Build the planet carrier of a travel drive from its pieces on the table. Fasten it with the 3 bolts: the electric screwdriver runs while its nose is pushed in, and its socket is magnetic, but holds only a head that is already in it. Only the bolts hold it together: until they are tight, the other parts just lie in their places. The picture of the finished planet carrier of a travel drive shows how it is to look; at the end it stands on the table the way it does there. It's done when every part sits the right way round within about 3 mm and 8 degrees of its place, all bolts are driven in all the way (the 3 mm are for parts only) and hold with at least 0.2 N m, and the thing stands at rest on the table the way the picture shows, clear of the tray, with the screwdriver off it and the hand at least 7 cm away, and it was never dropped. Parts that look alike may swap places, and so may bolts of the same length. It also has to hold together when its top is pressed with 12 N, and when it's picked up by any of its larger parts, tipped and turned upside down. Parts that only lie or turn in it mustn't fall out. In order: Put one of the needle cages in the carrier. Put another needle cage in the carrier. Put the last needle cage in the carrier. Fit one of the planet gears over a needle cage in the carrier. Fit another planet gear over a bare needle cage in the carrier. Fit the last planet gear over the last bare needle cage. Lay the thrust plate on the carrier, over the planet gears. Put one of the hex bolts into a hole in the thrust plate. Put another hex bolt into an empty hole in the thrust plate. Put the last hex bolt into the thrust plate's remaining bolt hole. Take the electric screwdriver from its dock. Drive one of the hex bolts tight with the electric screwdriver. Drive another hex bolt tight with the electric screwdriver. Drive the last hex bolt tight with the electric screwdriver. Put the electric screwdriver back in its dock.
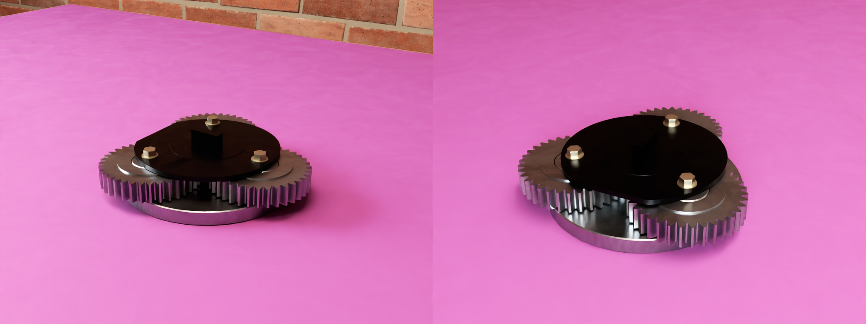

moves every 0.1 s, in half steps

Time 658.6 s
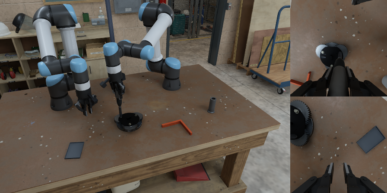C532 R418671488500600501436501423024 L460659510507600499437505577034

hold
L501512503
hold
L502512501
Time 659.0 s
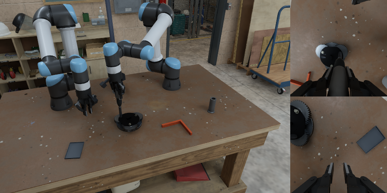C532 R418671488500600501436501423024 L460659510508600499437506577034

hold
L502512501
L501512503
L501512503
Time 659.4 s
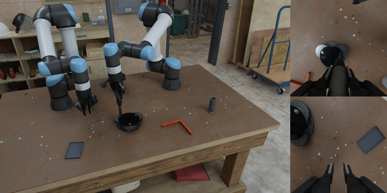C532 R418671488500600501436501423024 L460660510507600499437505577034

L501512503
hold
L502512501
hold
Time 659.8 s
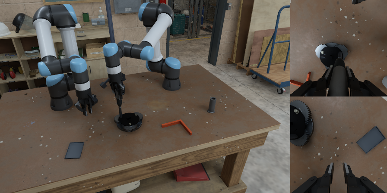C532 R418671488500600501436501423024 L460660510507600499437505577034

L501512503
L501512503
hold
L501512503
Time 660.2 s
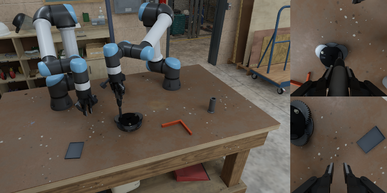C532 R418671488500600501436501423024 L460660510507600499437505577034

L501512503
hold
hold
hold
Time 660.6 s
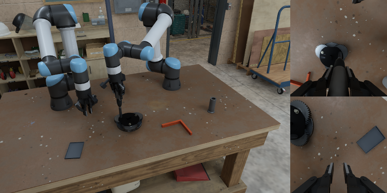C532 R418671488500600501436501423024 L460660510508600499437505577034

L502514501
hold
hold
L501512503
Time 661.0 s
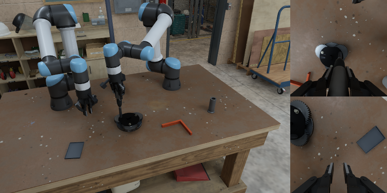C532 R418671488500600501436501423024 L460660510507600499437505577034

hold
hold
hold
hold
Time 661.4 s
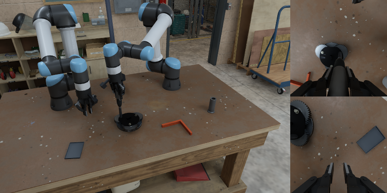C532 R418671488500600501436501423024 L460660510508600499437505577034

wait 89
L502508501
L500504500
L500496500
L499488502
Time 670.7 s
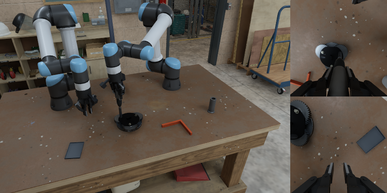C532 R418671488500600501436501423024 L460659510508600500437505577034

L501478503
L508464506
L527456508
L551458508
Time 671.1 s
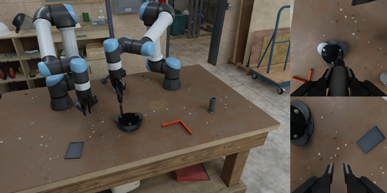C532 R418671488500600501436501423024 L462653511508600500437506577034

L576462511
L593464514
L600468518
L604472517
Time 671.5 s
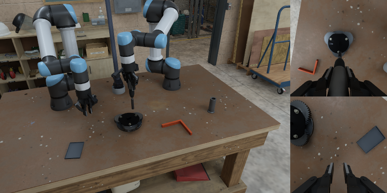C532 R418671488500600501436501423024 L481646514508600500437505577034

L605480516
L609482513
L609482513
L610482514500500500500
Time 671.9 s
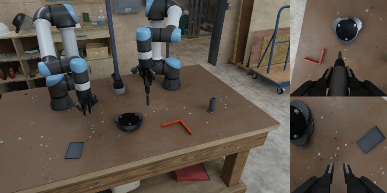C532 R418671488500600501436501423024 L504642517508600500437505577034

L611480518
L608482519501500498500
L605486516
L607488512
